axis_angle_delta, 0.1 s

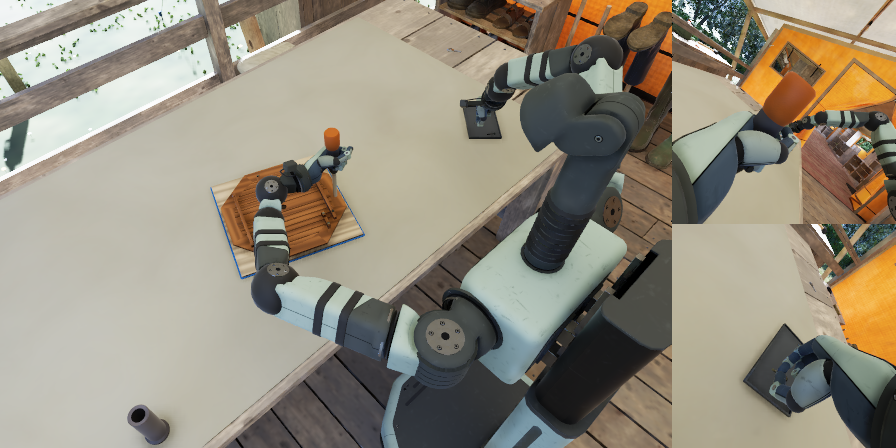R 502 -488 44, -5 8 -100, 67 -74 -9, 0, tips 15 33 90, 16 44 92, 6 37 59, -8 35 53. L 505 -1 225, -75 -66 3, -66 75 -4, 0, tips 30 -53 86, 17 -31 58, 5 -30 57, -8 -28 52. Base. Camera -74 531 994, 48 -39 -79, -66 -75 -4

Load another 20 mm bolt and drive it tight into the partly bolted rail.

right position: 0.3 1.7 1.3; rotation: 0.67 0.30 -0.68 5.6; thumb: 0.0 0.1 0.0; index: 0.0 -0.1 -0.1; middle: 0.0 0.0 -0.1; ring: 0.0 0.0 0.0
left position: -1.4 -1.4 1.8; rotation: -0.67 -0.72 0.19 8.1; gripper: 0.1; thumb: -0.1 -0.2 -0.1; index: 0.1 -0.8 -1.0; middle: 0.0 -0.9 -0.9; ring: -0.1 -0.9 -0.6
base: 0.0 0.0 0.0
